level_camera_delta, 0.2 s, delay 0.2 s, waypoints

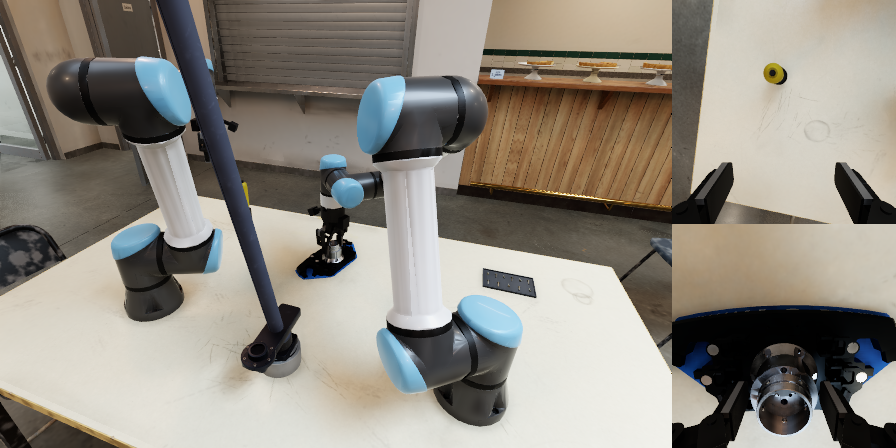R -5 618 985, 0 100 1, 62 -1 78, 64. L -414 381 1179, 0 100 1, -8 1 -100, 85. Camera 682, 0 48 88, 100 -1 0

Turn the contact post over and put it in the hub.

R500467501499501501500 L500500500500500500500
